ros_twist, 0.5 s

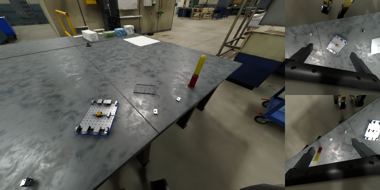R 369 -285 457, -1 0 -100, -11 99 0, 110. L 338 55 448, 0 0 -100, -11 99 0, 110. Base. Head -10 42. Camera 123 -15 451, 73 -13 -68, -18 -98 0

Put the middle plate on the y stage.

right_twist: {linear: {x: 0.010, y: 0.014, z: 0.000}, angular: {x: -0.01, y: -0.01, z: 0.04}}
right_gripper: {position: 0.110}
left_twist: {linear: {x: -0.001, y: 0.012, z: 0.000}, angular: {x: 0.00, y: 0.00, z: 0.04}}
left_gripper: {position: 0.110}
cmd_vel: {linear: {x: 0.000, y: 0.000}, angular: {z: 0.581}}
head: {pan: 0.00, tilt: 0.00}
